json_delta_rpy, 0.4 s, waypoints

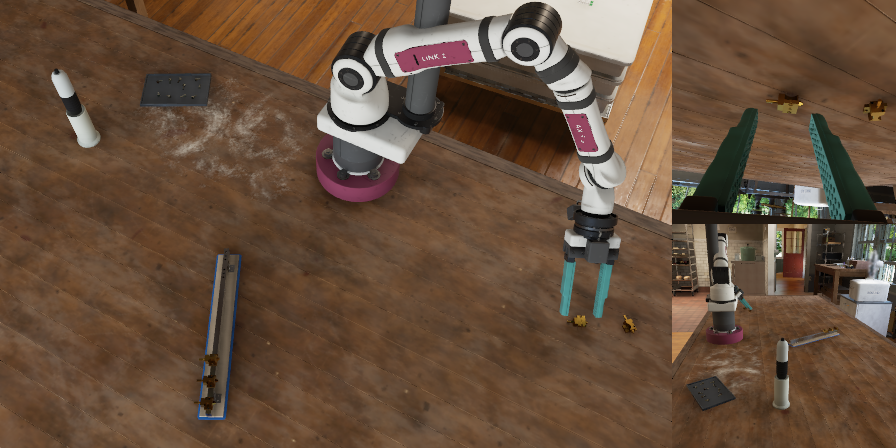R 110 497 795, 58 27 -76, -43 90 0, 46. Camera 763 382 1848, -48 -27 -84, -49 87 -1

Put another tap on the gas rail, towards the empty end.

{"arm": {"position": {"x": 7.9, "y": 2.7, "z": -17.5}, "rotation": {"roll": 0.0, "pitch": 0.0, "yaw": -0.5}}}
